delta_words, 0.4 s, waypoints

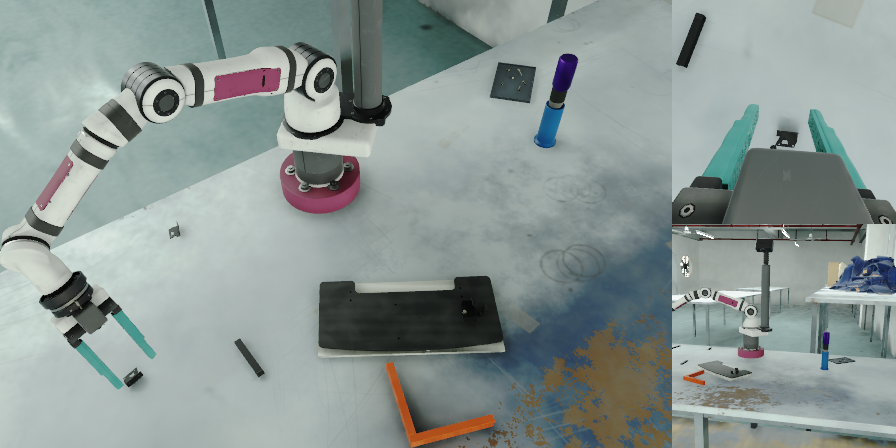R -371 793 402, 40 86 -32, -65 2 -76, 53. Camera 857, -5 76 65, 100 6 0

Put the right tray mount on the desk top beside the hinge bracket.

R left 34 down 17 away 17 tipnear 2 cw 3
